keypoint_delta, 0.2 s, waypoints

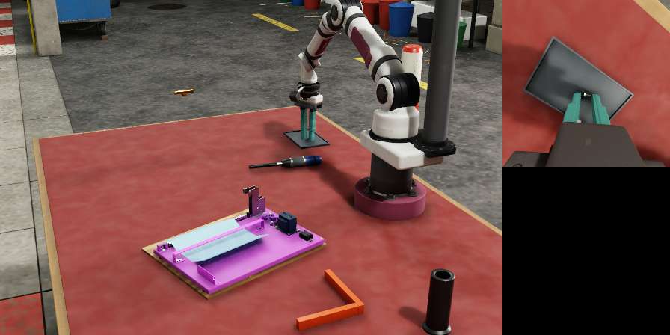R 167 680 1878, 0 100 1, 75 0 -66, 17. Camera 1456, -1 38 92, 100 2 0

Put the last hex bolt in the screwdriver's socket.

R501500500500500501500500500
